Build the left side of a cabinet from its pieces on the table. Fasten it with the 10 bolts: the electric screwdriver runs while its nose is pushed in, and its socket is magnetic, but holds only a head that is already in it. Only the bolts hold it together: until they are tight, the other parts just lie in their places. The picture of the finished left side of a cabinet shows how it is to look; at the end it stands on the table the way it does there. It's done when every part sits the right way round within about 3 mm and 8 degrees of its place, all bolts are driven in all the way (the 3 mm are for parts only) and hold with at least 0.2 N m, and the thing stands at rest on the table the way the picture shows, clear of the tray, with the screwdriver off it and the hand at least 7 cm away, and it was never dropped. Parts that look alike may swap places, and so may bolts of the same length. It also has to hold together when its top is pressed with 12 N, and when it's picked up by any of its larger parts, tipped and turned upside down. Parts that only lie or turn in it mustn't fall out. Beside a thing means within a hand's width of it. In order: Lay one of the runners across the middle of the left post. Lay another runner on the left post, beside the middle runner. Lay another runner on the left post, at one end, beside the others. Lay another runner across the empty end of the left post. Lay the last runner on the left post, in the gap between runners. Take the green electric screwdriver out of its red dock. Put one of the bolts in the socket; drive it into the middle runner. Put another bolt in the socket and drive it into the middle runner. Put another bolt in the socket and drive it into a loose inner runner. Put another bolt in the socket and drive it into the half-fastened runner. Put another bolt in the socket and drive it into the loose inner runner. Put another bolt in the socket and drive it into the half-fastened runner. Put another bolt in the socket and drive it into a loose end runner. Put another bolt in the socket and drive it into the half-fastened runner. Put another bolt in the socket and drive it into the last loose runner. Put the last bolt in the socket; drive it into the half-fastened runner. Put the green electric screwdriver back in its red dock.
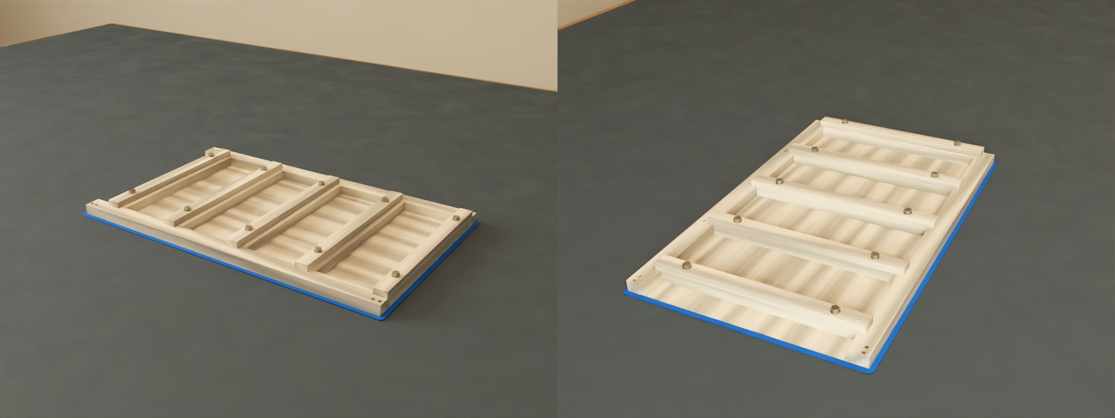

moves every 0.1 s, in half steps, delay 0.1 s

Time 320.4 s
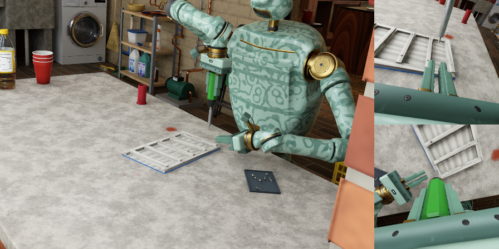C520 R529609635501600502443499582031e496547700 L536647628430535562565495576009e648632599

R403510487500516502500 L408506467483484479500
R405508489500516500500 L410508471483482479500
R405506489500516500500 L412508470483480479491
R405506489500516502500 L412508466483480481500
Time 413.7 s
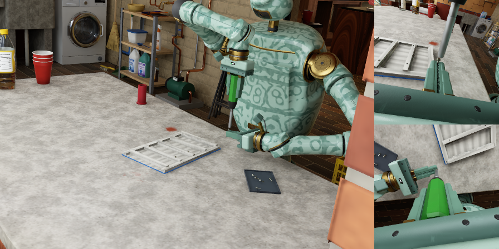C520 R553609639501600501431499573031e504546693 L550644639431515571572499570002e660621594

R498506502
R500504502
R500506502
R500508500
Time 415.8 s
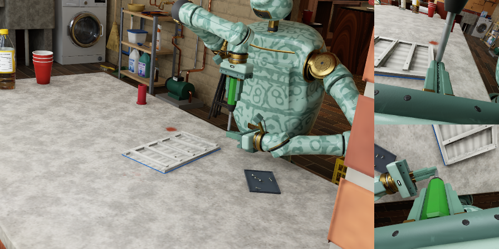C520 R552611639500600502431499573031e503547692 L550644639431516571572499570002e659621593

hold
hold
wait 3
L500502500500500500515
L500502500500500500510
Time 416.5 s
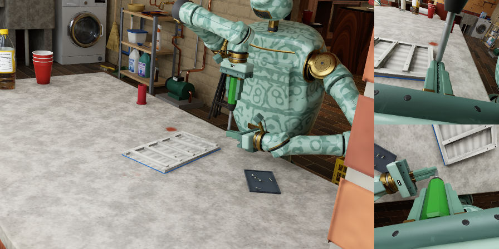C520 R552611639500600502431499573031e503547692 L550644639431515571572499570002e659621594

hold
hold
L502498502
hold
hold
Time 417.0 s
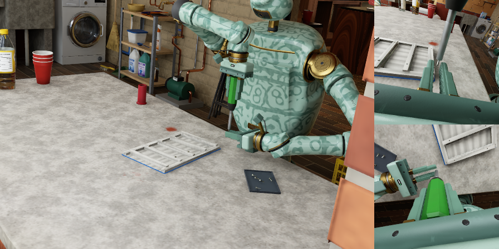C520 R552611639500600502431499573031e503547692 L550644639431515571572499570012e660621594

R500488502
R502480502
R502478500
R502480500
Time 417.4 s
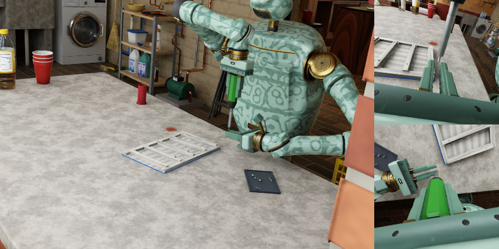C520 R552608639500600502431499573031e504545693 L550644639431515571572499570012e660621594

hold
hold
R500496502
hold
hold
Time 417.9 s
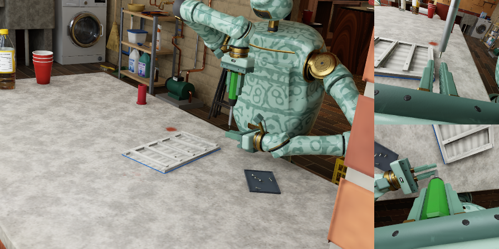C520 R552606639500600502431499573031e504544693 L550644639431515571572499570012e660621594

hold
hold
hold
hold
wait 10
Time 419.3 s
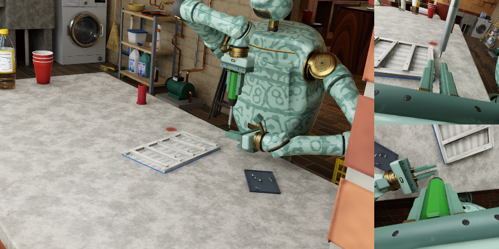C520 R552606639500600502431499573031e504544693 L550644639431515571572499570012e660621594

hold
hold
hold
hold
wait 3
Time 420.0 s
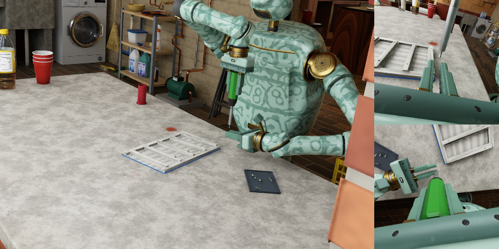C520 R552606639500600502431499573031e504544693 L550644639431515571572499570012e660621594

hold
hold
hold
hold
R498496502 L504500498
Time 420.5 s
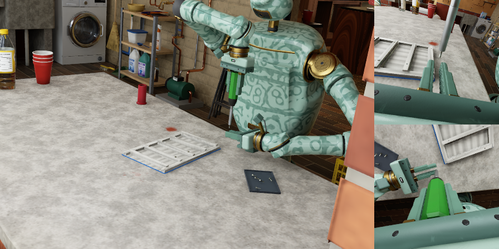C520 R552606639500600502431499573031e504544693 L550644639431515571572499570012e660621594

R490492505 L511500489
R476492509 L505502484494502496503
R453500518 L478508491483504487500
R433508527 L448514503477504479493
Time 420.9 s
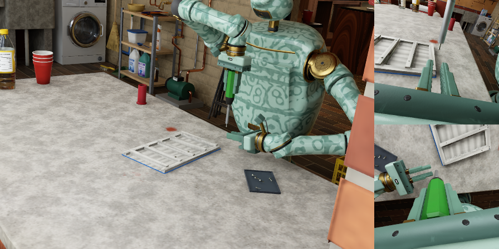C520 R547606641500600501431499573031e500544697 L550645637433522571573500569015e658618592

R423514530 L429514512471504475500
R421516530 L419512516468506472492
R421516530 L421512518468506472500
R419514530 L427514516469506474495
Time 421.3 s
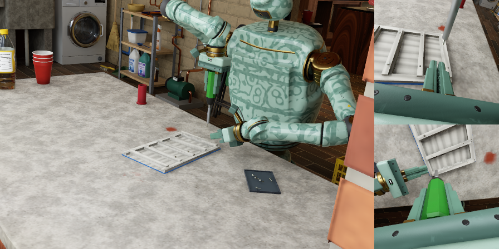C520 R529610647501600501431499573031e490547709 L532649640444550566576500565003e633611584

R421512530 L440520511475504477500e400456499
R423514530 L458524506481502485500
R427518528500498502500 L480522503490502493500
R435526523 L494518500
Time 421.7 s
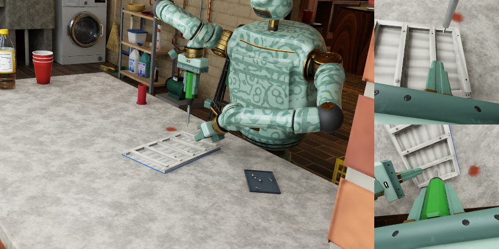C520 R511614654501600502431499572031e483550720 L522654641452565559577499563000e617605585

R455536516
R474538509
R492528502 L502498502
R500516500
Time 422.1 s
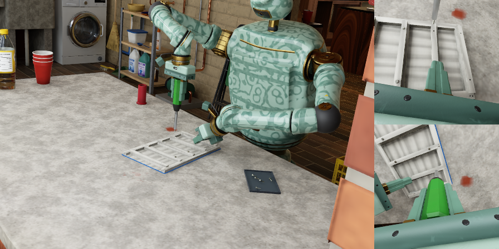C520 R504622656500600502431499572031e480555723 L522655641453566559577499563000e616605585

R502506500
hold
hold
hold
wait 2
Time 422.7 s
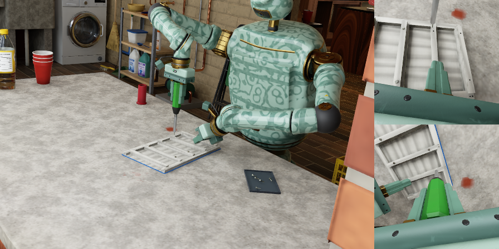C520 R504623656500600502431499572031e480555722 L522655641453566559577499563000e616606585

hold
hold
hold
hold
hold
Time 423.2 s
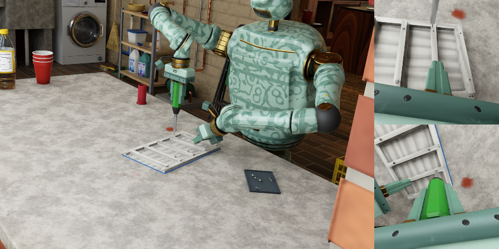C520 R504623656500600502431499572031e480555722 L522655641453566559577499563000e616606585

hold
hold
hold
hold
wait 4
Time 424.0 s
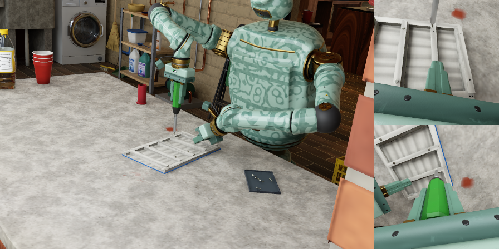C520 R504623656500600502431499572031e480555722 L522655641453566559577499563000e616606585

hold
R502498502
R504502504 L500504502
R506504506 L500510504
R506506506 L502510504
R506504504 L502508502
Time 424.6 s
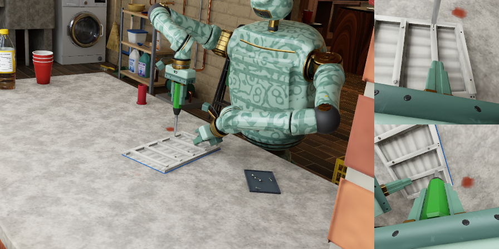C520 R505625656500600502431499572031e480556723 L522657642453565559577499563000e616607585

R504502502
hold
R500498500
hold
hold
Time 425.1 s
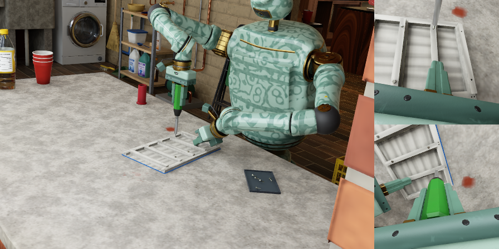C520 R506625656500600502431499572031e480556722 L522657642452565559577500563000e616607585

hold
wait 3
R500502500
R500506500
R500508502
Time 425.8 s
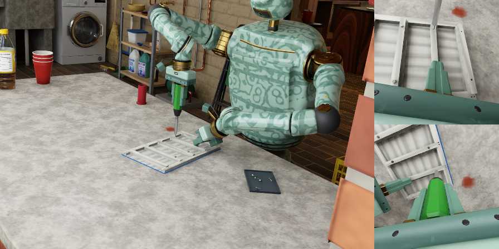C520 R506626656500600502431499572031e480557722 L522657642452565559577500563000e616607585

R500510502
hold
hold
R502500500 L502504500
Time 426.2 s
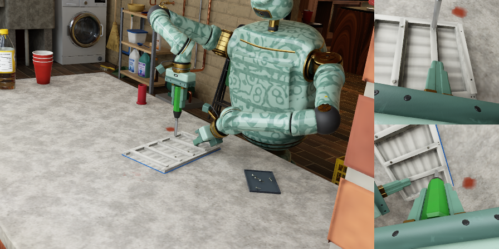C520 R505628656500600502431499572031e479558722 L522657642452565559577500563000e616607585

R502502500
R500508500
hold
R500506500
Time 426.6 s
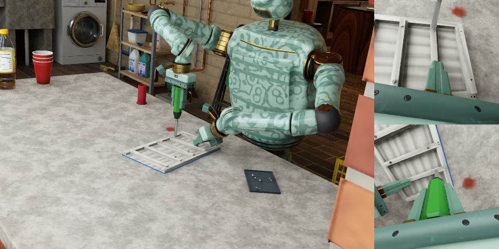C520 R506628656500600502431499572031e479558722 L522657642452565559577500563000e616607586

hold
R500508500
hold
hold
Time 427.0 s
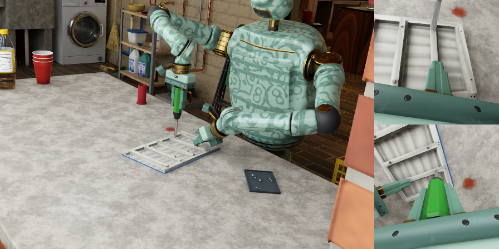C520 R506629656500600502431499572031e479558722 L522657642452565559577500563000e616607585

hold
hold
hold
hold
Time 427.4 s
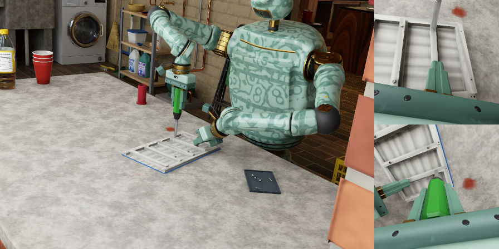C520 R506629656500600502431499572031e479558722 L522657642452565559577500563000e616607585

hold
Re494514500
Le498500500
R500506500e498508502
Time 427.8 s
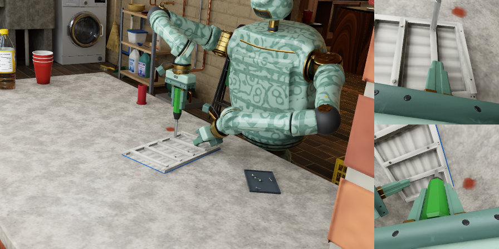C520 R506629656500600502431498572031e479559722 L522657642452565559577500563000e616607585

hold
R500508502
hold
hold
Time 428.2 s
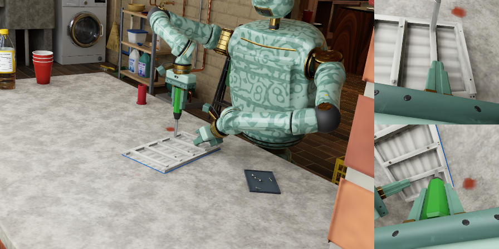C520 R506629657500600502431499572031e479559722 L522657642452565559577500563000e617606586

hold
hold
hold
hold
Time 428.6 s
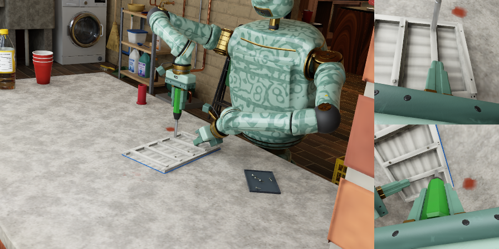C520 R506629656500600502431499572031e479559722 L522657642452565559577500563000e617606586

hold
hold
hold
hold
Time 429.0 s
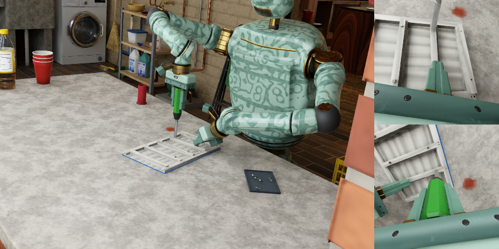C520 R506629656500600502431499572031e479559722 L522657642452565559577500563000e617606586

hold
hold
hold
hold
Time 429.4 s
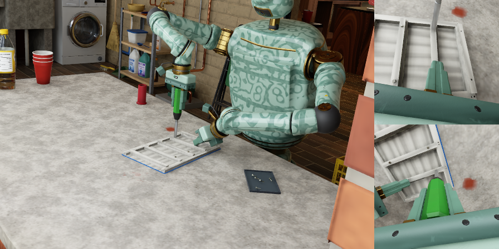C520 R506629656500600502431499572031e479559722 L522657642452565559577500563000e617606586

hold
hold
hold
hold
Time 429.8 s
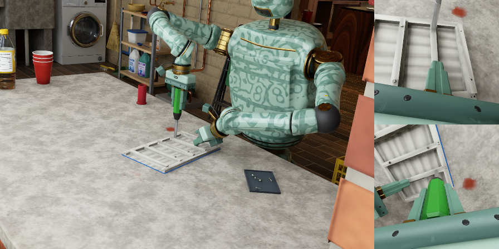C520 R506629656500600502431499572031e479559722 L522657642452565559577500563000e617606586

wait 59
R500506500
R500508500
hold
R500508500
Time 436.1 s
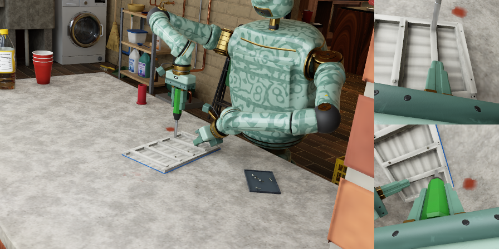C520 R506629656500600502431499572031e479560722 L522657642452565559577500563000e617606586

hold
hold
R500508500
hold
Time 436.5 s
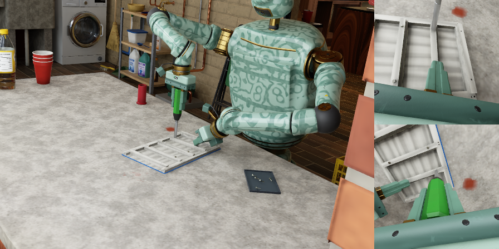C520 R506630656500600502431498572031e479560722 L522657642452565559577500563000e617606586

R500508502
hold
R500508500
R500508500
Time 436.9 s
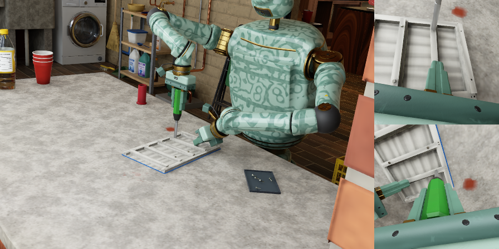C520 R506630656500600502431499572031e479560722 L522657642452565559577500563000e617606586

hold
R500508500
R500510500
hold
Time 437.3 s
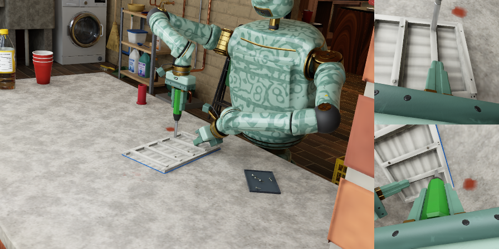C520 R506630656500600502431498572031e479560722 L522657642452565559577500563000e617606586

hold
hold
hold
hold
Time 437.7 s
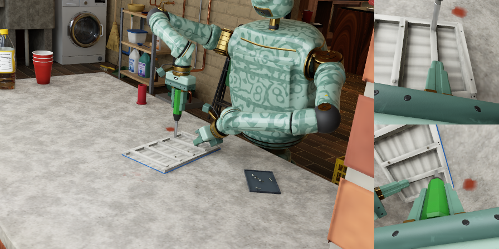C520 R506630656500600502430498572031e479560722 L522657642452565559577500563000e616606586

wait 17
R500510500
hold
hold
hold
R500508500
hold
hold
R500510500
hold
hold
hold
hold
hold
Re494518502
hold
hold
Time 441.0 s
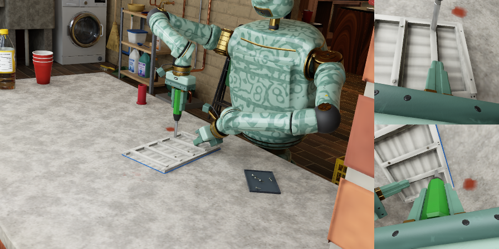C520 R506630656499600502431498572031e478561722 L522657642452565559577500563000e616606586

hold
hold
hold
hold
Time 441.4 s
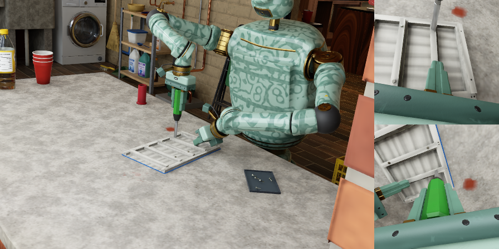C520 R506630656500600502431498572031e478561722 L522657642452565559577500563000e616606586

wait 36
R500504502
R500494502
R500478500
R500462500
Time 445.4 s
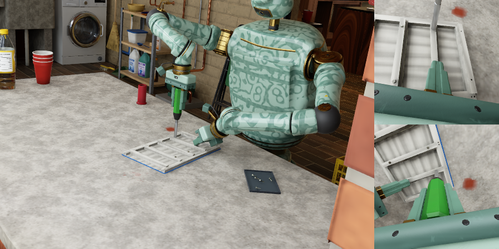C520 R506628656500600502430499572031e478560722 L522657641452565559577500563000e616606586

R500450500
R500452500
R500462500 L502494502
R502474500 L502482502
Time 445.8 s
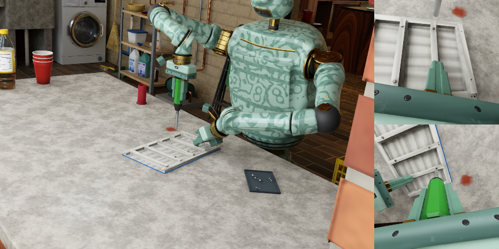C520 R506619656500600502431499572031e480555724 L522657642452565559577499563000e617606586

R502484500 L511470489496498494500
R502492502 L530466468491496488500
L547476449489492481500
L557492439487490475514
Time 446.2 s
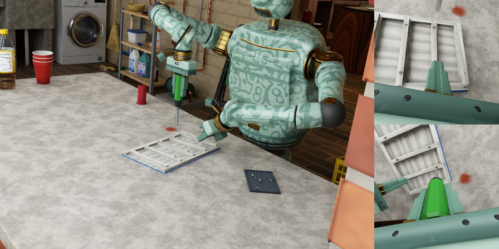C520 R506617656500600502431499572031e480554724 L528651635456572553575496566000e621598583

L563502433483490473507
L564506431481488473500
L564504429481488473500
L564502427481488473500
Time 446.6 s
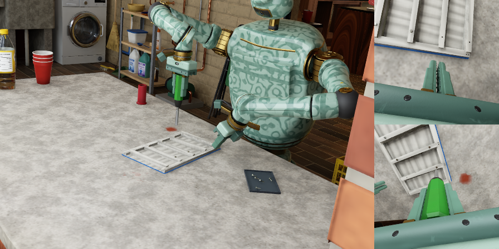C520 R506617656500600502431499572031e480554724 L543652620468586539567491574004e630589580

L564502425481486475500e532458496
L564500425481486475504
L568500424479486475500
L568504426479486475503
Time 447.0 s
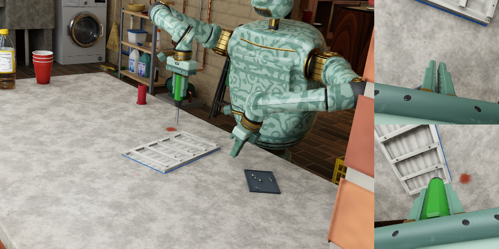C520 R506617656500600502431499572031e480554724 L557652603481595523557491582006e638581580

L568504426477486475500
L566504426477484477500
L559504433479486481500
L551506443481490483500
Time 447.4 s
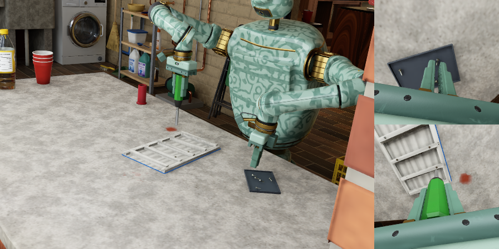C520 R506617656500600502431499572031e480554724 L571653587495600506546496589008e644577580

L538510460485492487500
L521514479492494492500
L510510491
L504504498
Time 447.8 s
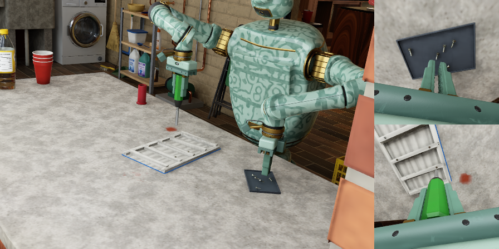C520 R506617656500600502431499572031e480554724 L577655581501600500542500591008e646577580

hold
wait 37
L500500500
L500510500500502500500
L500520502500504500500
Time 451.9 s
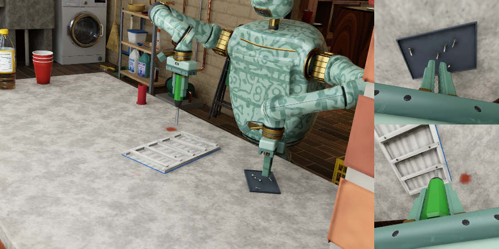C520 R506617656500600502431499572031e480554724 L577656581502600499542500591008e645578580

L498522502500504500500
L498520502498504500500
L500518500
L502514500
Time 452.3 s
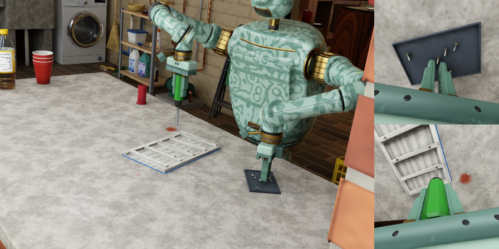C520 R506617656500600502431499572031e480554724 L576661581502600499545500589008e644580580

hold
L500500500
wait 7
L502500502
hold
hold
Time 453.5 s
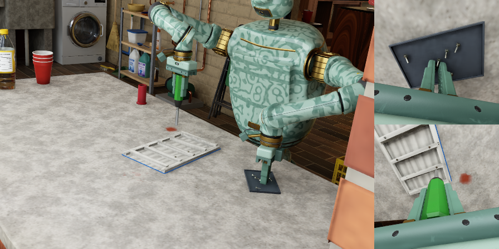C520 R506617656500600502431499572031e480554724 L576662581502600499545500589008e644580580

L502500502500500500492
hold
hold
hold
hold
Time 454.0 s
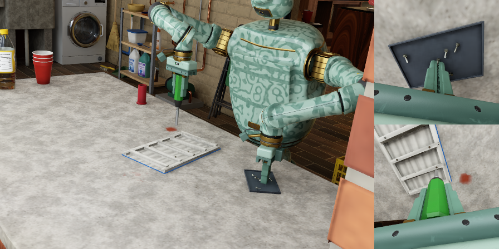C520 R506617656500600502431499572031e480554724 L577662581502600499545500589002e644580580

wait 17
L502498502
L502486502e502488500
L498470506502500502500
L487456527515504513500
L477450553527510527500
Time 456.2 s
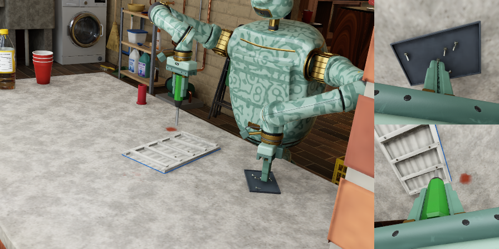C520 R506617656500600502431499572031e480554724 L576658583500600501545499589002e647578580

R508488498 L468464576536512538500
R518480495 L461480592542514546500
R539476486 L459486596545514550500
R561476477 L459486596545512552500
